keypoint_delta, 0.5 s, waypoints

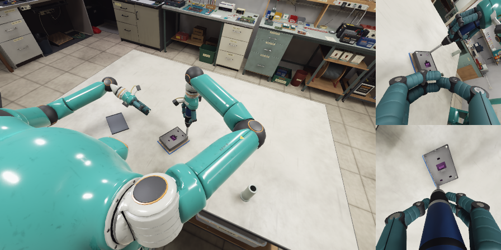R 52 585 568, -1 100 2, -38 -3 92, 27, tips 0 -23 145, 12 21 146, -12 21 146. L -147 609 611, 83 42 -36, 7 -72 -69, 0, tips 0 5 129, 12 -4 130, -12 -3 130. Base. Camera 1530, 6 74 66, 100 -8 0

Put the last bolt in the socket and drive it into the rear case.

R500506500494500514506500486t500531485i500477491m500475490 L500500500499501501499501501t500497498i500502498m500501499 B500500500
